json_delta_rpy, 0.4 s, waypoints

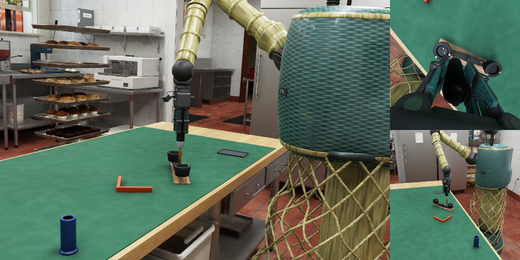R 501 -285 217, -1 -1 -100, 6 -100 1, 32. Base. Camera 775 1249 523, -21 -96 -20, -98 20 5

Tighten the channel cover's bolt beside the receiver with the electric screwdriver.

{"arm": {"position": {"x": -0.5, "y": -0.8, "z": -3.5}, "rotation": {"roll": 0.1, "pitch": -0.1, "yaw": 0.0}, "grip": 0.20}}
